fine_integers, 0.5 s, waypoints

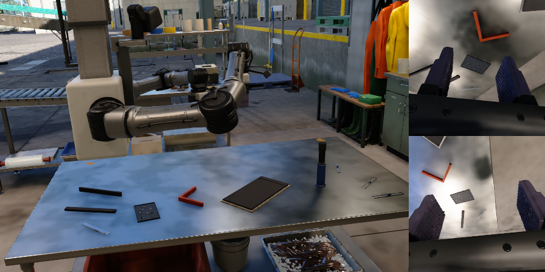R 506 -110 508, 0 0 -100, 0 -100 0, 94. L 399 260 377, -1 0 -100, 43 -90 0, 56. Base. Camera 205 -1448 819, 12 94 -31, 99 -14 -5
50572,-10994,50764,-31413,30,-48,9400,39867,26037,37735,30649,6882,-97,5600,0,0,0

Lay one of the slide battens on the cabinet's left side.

50568,-11008,50680,-31418,37,-37,9400,31199,25169,19541,27596,14982,-90,5600,2,1,0
